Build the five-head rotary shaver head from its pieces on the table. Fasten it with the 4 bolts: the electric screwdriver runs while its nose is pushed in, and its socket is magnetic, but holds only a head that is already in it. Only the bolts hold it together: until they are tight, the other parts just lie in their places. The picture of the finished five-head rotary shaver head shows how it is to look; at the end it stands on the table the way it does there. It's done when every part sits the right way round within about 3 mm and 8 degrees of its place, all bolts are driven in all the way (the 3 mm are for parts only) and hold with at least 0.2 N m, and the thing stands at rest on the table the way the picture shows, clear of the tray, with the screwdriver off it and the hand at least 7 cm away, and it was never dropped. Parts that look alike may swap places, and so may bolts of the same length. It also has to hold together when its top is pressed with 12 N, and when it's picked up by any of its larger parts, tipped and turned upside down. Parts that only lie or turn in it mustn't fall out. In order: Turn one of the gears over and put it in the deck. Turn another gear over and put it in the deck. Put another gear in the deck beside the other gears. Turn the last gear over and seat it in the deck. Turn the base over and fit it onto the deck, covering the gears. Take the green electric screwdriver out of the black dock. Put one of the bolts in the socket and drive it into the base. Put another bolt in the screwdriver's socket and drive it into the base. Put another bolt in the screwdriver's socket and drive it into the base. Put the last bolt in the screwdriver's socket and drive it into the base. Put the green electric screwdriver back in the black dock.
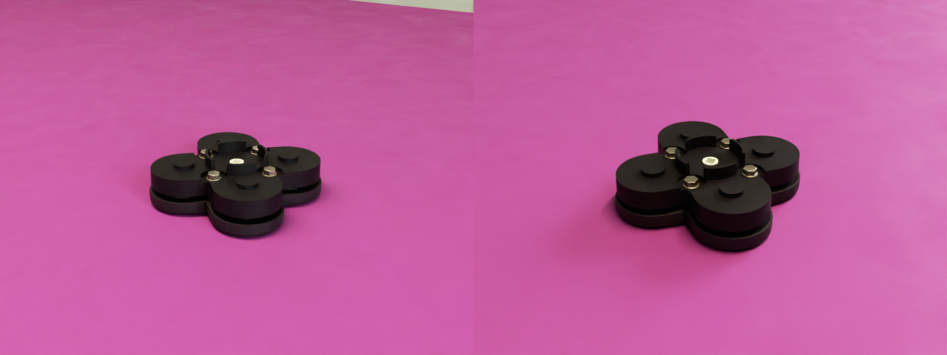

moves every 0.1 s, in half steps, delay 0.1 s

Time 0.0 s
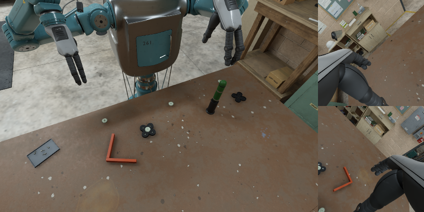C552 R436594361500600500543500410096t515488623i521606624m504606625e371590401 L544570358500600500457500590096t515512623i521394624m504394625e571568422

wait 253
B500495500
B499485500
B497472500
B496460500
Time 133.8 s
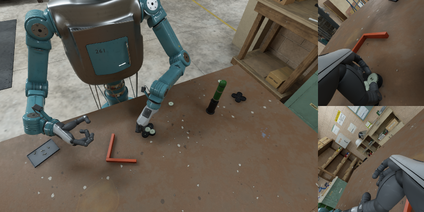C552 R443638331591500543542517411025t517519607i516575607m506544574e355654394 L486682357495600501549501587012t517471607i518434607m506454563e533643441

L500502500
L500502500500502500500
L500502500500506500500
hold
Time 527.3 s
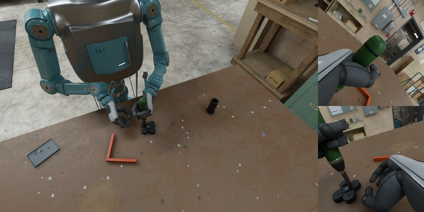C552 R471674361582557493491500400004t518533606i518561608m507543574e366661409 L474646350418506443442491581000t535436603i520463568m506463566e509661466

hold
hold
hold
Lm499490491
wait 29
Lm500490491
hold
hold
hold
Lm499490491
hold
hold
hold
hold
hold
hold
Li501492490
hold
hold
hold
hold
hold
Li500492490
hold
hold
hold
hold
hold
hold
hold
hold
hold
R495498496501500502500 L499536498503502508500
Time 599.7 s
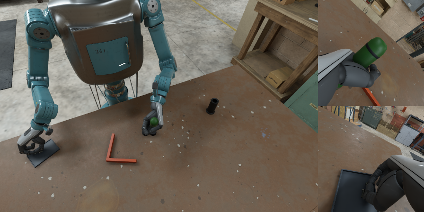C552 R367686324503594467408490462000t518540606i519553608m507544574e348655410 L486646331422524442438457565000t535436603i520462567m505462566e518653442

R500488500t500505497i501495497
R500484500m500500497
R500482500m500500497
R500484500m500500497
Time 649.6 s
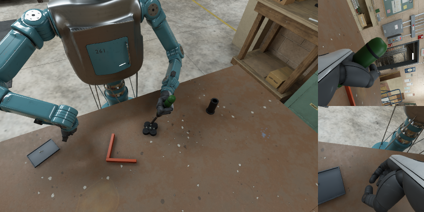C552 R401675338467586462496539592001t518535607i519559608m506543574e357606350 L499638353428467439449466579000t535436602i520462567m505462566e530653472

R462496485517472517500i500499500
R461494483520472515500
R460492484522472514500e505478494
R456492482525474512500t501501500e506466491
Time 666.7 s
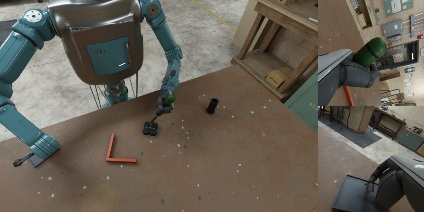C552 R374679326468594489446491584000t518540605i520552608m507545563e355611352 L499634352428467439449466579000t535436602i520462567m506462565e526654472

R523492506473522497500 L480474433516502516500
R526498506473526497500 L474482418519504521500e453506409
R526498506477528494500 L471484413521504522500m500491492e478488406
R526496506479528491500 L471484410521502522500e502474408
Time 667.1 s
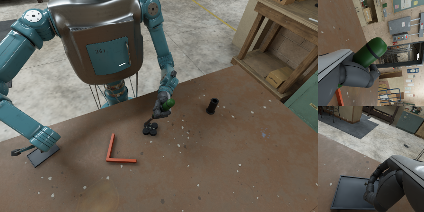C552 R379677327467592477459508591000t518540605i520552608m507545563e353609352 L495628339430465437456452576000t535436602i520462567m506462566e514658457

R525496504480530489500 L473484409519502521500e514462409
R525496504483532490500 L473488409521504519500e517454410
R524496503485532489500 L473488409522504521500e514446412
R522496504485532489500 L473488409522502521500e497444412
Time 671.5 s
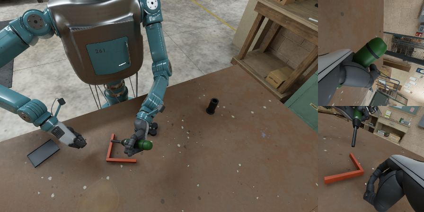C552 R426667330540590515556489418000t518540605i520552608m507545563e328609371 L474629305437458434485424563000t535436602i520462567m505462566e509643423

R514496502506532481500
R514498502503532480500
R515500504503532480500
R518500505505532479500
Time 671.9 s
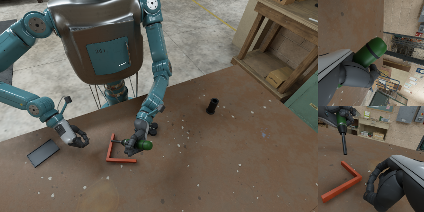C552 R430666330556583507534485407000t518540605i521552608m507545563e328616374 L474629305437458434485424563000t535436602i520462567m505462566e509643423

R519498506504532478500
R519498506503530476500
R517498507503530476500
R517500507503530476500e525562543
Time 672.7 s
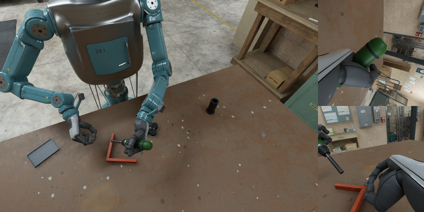C552 R439664331578559480485486402000t517540605i521552608m507545563e337642392 L474629305437458434485424563000t535436602i520462567m505462566e509643423

R525502504500522476500
R530502498501516480500
R537502494500510486500e552532515
R544502486
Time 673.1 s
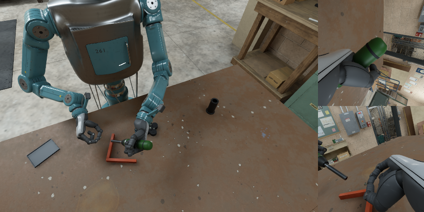C552 R444664331584544468468491406000t518541605i521552608m507545563e348653404 L474629305437458434485424563000t535436602i520462567m505462566e509643423

R537502486i500494497
R518500495
hold
R500498500
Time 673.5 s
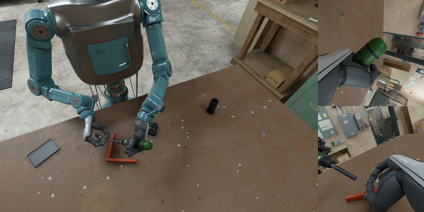C552 R451664329584542466466492406000t517540606i521552608m507545563e355657402 L474629305437458434485424563000t535436602i520462567m505462566e509644423

hold
Rt502505497
hold
Ri500495496
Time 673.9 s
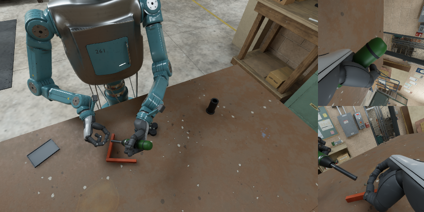C552 R451664329584542466466492406000t518540606i521552608m507545563e355657402 L474629305437458434485424563000t535436602i520462567m505462566e509644423

hold
hold
hold
hold
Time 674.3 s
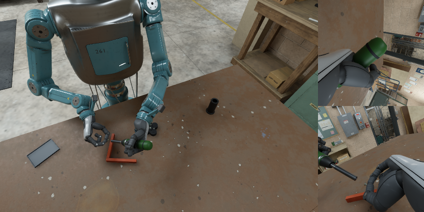C552 R451664329584542466466492406000t518540606i520552608m507545563e355657402 L474629305437458434485424563000t535436602i520462567m505462566e509644423

Lm500490493
hold
hold
hold
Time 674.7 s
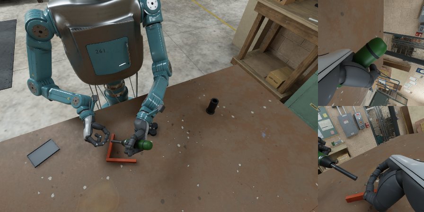C552 R451664329584542466466492406000t518540606i520552608m507545563e355657402 L474629305437458434485424563000t535436602i520462567m505462566e509644423

hold
Lm500491492
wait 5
Lm501491492
hold
hold
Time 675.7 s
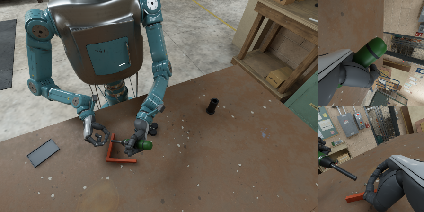C552 R451664329584542466466492406000t518540606i520552608m507545563e355657402 L474629305437458434485424563000t535436602i520462567m505462566e509644423

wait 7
Rt500504498
hold
hold
hold
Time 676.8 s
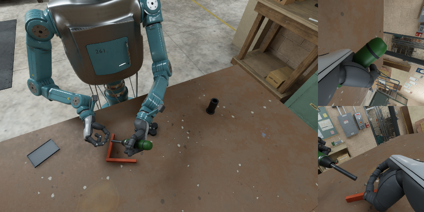C552 R451664329584542466466492406000t518540606i520552608m507545563e355657402 L474629305437458434485424563000t535436602i520462567m505462566e509644423

hold
hold
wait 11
Lm500490493
hold
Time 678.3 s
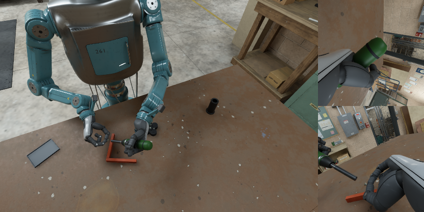C552 R451664329584542466466492406000t518540606i520552608m507545563e355657402 L474629305437458434485424563000t535436602i520462567m505462566e509644423

hold
hold
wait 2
R504496499503498498500 Lm501491492
R512490496505494494500
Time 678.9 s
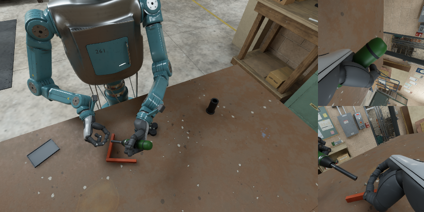C552 R451664329584542466466492406000t518540606i520552608m507545563e355657402 L474629305437458434485424563000t535436602i520462567m505462566e509644423

R515486494504492492500
R514488492503494493500
R509492496502496496500
R504496499
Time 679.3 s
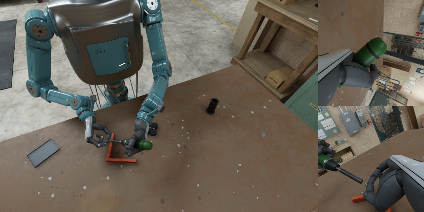C552 R454661328588538471470496405000t518540606i520552608m507545563e356656399 L474629305437458434485424563000t535436602i520462567m506462566e509644423

hold
R500500500
hold
Re518514529 Lm500491492
hold
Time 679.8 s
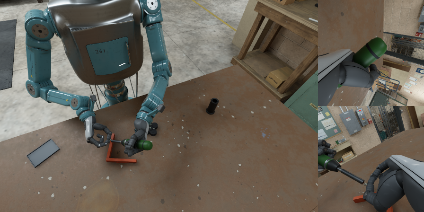C552 R455661328588538472471497404000t518540606i520552608m507545563e356656398 L474629305437458434485424563000t535436602i520462567m506462566e509644423

hold
hold
hold
hold
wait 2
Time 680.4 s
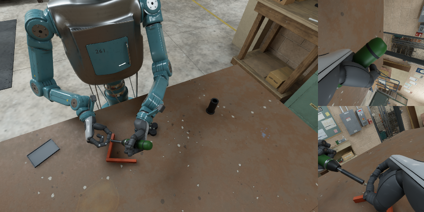C552 R455661328588538472471497404000t518540606i520552608m507545563e358657402 L474629305437458434485424563000t535436602i520462567m505462566e509644423

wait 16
R500500500503502500500
R503496500507504500500
R504494499509506499500
R504496499
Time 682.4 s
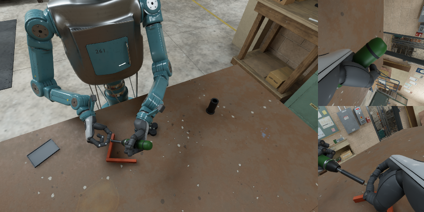C552 R455661328587539471469500405000t518540606i520552608m507545563e359658401 L474629305437458434485424563000t535436602i520462567m505462566e509644423

R503498498503502500500
R503498498
R503500498500500500500
R503500498
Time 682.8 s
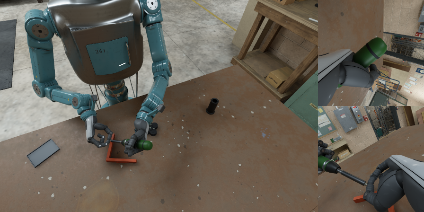C552 R456661327587540471467502405000t518540606i520552608m507545563e361658401 L474629305437458434485424563000t535436602i520462567m505462565e509643423

R500500497
R500500497
R500500497501502502500t501502500i500497498
R500498500511508509500m500500502
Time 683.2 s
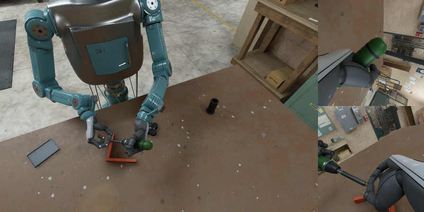C552 R456661327587540471468502405000t518541605i520552608m507545563e361658400 L474629305437458434485424563000t535436602i520462567m505462566e509643423

R501496504520514518500m500500503
R502494506523518523500t500502499 Lm501490493
R502494506523518523500i500496497
R502494503518512515500t500503498
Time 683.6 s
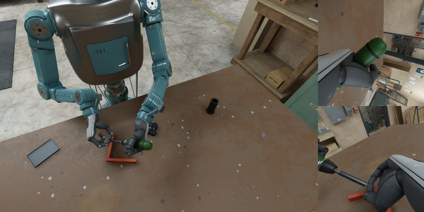C552 R456661327578554468457510410000t518540606i519552608m507545566e368659398 L474629305437458434485424563000t535436602i520462567m506462566e509643423

R501496502510506508500t501504498i501495497m500500499
R498498501i501495496
R497502502m500500498
R494504502
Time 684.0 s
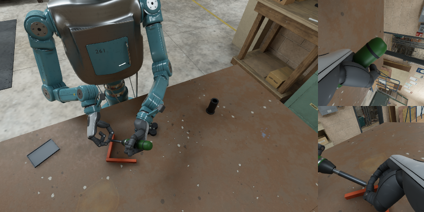C552 R456660328573560469452514413000t518540606i519552608m507545565e374659396 L474629305437458434485424563000t535436602i520462567m506462566e509643423

Lm500491492
R498502501m500500499
hold
hold
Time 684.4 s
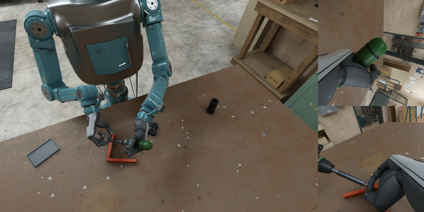C552 R455661328573560469452514413000t518540606i519552608m507545563e373659396 L474629305437458434485424563000t535436602i520462567m506462566e509644423

Rt500504498
Re622528639
hold
hold
hold
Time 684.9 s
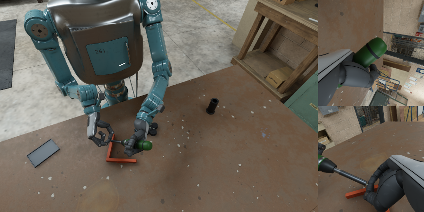C552 R455660328574560470453514413000t518541605i519552608m507545563e386663411 L474629305437458435485424563000t535436602i520462567m506462566e509643423

hold
hold
hold
hold
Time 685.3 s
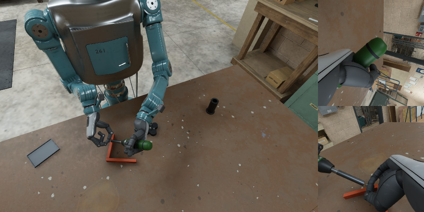C552 R455661328573560469452514413000t518541605i519552608m507545563e388663414 L474629305437458434485424563000t535436602i520462567m506462566e509643423

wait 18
Ri501494496
hold
Rt500504498
R497502500492496496500e470502496
R497504500485490489500e438502492
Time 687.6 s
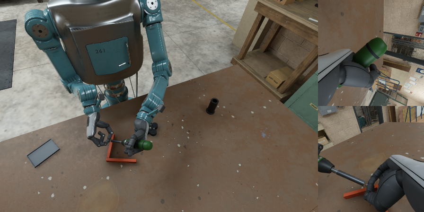C552 R455661328573560469452514413000t517541605i519552608m507545563e388663414 L474629305437458434485424563000t535436602i520462567m506462566e509643423

R496506501481486484500e424498490
R496508501482486481500e427494490
R497506500483486483500
R497506500481488484500
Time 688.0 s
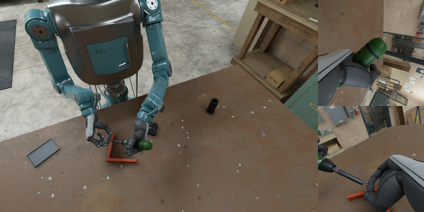C552 R455662328582549469461507408000t517541605i519552608m507545563e374663412 L474629305437458434485424563000t535436602i520462567m506462566e509643423

R497502500488492489500
R498502501
R500500500
hold
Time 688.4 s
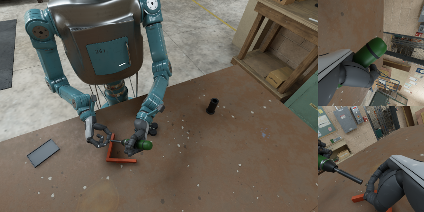C552 R454662328587540470467501406000t517541605i519552608m507545563e369662413 L474629305437458434485424563000t535436602i520462567m506462566e509643423

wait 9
R500500500
hold
hold
hold
hold
hold
hold
hold
hold
Lm500490493
hold
hold
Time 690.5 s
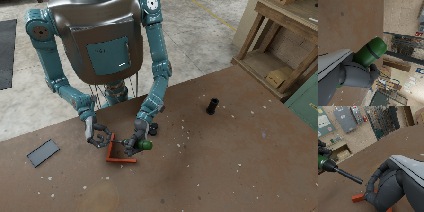C552 R454662328587540470467501406000t517541605i519552608m507545563e369662413 L474629305437458434485424563000t535436602i520462567m505462566e509644423

Lm500491492
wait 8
Lm501491492
hold
hold
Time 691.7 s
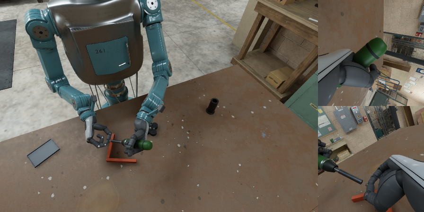C552 R454662328587540470467501406000t517541605i519552608m507545563e369662413 L474629305437458434485424563000t535436602i520462567m505462566e509644423

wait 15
R504494499497500502500t499504498
R507490500494500502500
hold
R500498500498500501500t500503499
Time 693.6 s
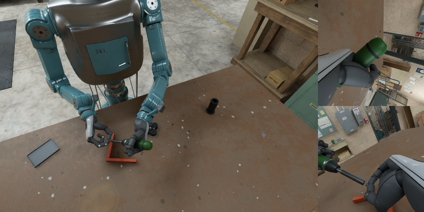C552 R455661328586540469467499406000t516541605i519552608m507545563e370662413 L474629305437458434485424563000t535436602i520462567m506462566e509644423

Rt501501500i501496497m500500501
Rm500500502
Rm500499503e507502507
hold
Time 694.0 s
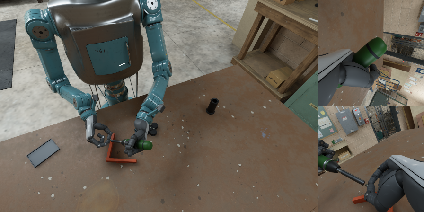C552 R455661327586540469467498406000t516541605i519552608m507545564e370662413 L474629305437458434485424563000t535436602i520462567m506462566e509644423

Rm500500502
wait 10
Lm500491493
hold
hold
hold
hold
Li502492491
Lm500491492
hold
hold
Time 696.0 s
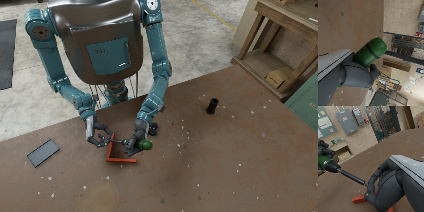C552 R455661328586540469467498406000t516541605i519552608m507544567e371662414 L474629305437458434485424563000t535436602i520462567m505462566e509644423

hold
R502498499502500499500
R503494500505496494500t501501500
R503492500508496490500 Li501492491
R503496498505498494500
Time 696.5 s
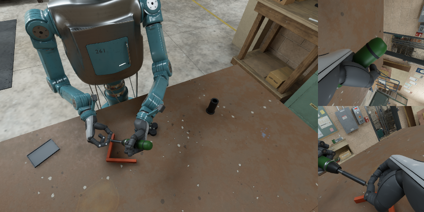C552 R456660328588538471468502405000t517541605i519552608m507544567e370662413 L474629305437458434485424563000t535436602i520462567m505462566e509644423

Lm501491492
R503500498
R502502496
hold
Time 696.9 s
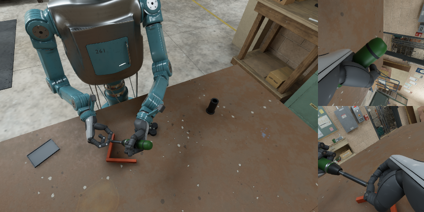C552 R456660327589537472469504405000t517540605i519552608m507544567e370662412 L474629305437458435485424563000t535436602i520462567m505462566e509644423

R503502498
hold
R503500498504502502500e499498488
R502498499512508511500e503496473
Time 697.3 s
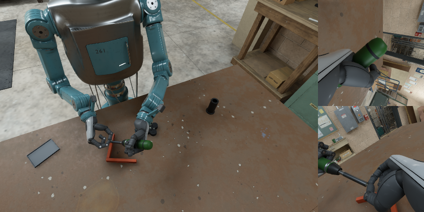C552 R456660327589537472469504405000t517540605i519552608m507544567e371662412 L474629305437458435484424564000t535436602i520462567m505462566e509643423

R501496502521514519500e519498465
R502494503523516523500e529496455
R502494503519518523500e533496457
R502494503502524520500e526496467
